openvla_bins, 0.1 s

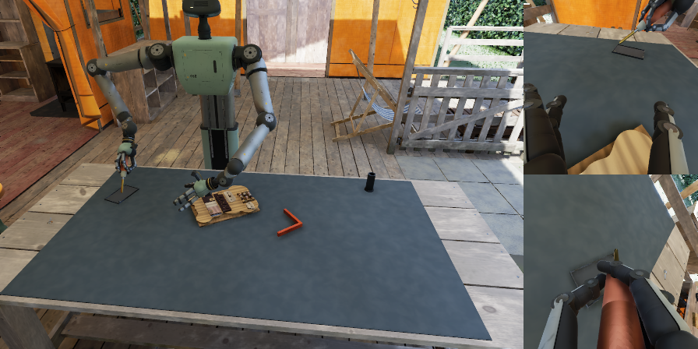R -699 -18 1716, 1 97 -25, -62 -19 -76, 24, tips 0 -13 143, 23 -9 142, 0 29 148, -23 -2 144. L -377 93 1596, -90 31 30, 10 -51 85, 126, tips 0 76 145, 23 -102 130, 0 -74 147, -23 -102 129. Base. Camera 987, 0 -86 -52

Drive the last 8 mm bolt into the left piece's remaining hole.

128 130 135 121 162 117 19 128 128 128 128 128 128 128 128 128 128 128 128 128 128 128 128 128 128 255 128 128 128 128 128 128 128 128 128 128 128 128 128 128 128
